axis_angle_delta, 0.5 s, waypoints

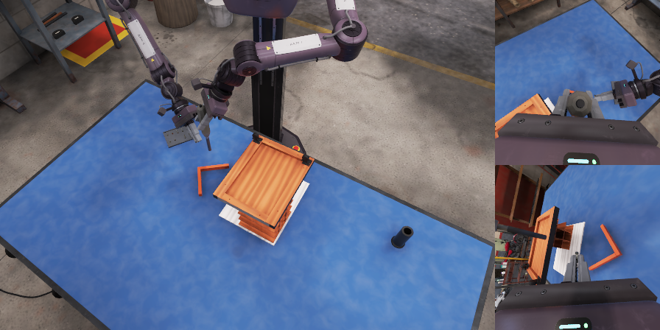R 469 -168 178, 58 60 -56, 4 -70 -71, 2. L 539 -103 365, 29 -50 -82, -87 -50 0, 30. Base. Camera 1208 247 1186, -54 -16 -83, -23 97 -4

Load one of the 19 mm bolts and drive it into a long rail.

right position: 2.3 3.1 0.0; rotation: -0.32 -0.91 0.28 37.5; gripper: 0.4
left position: 0.0 -0.1 0.1; rotation: 0.30 -0.03 -0.95 0.3; gripper: 0.0
base: 0.0 0.0 0.0
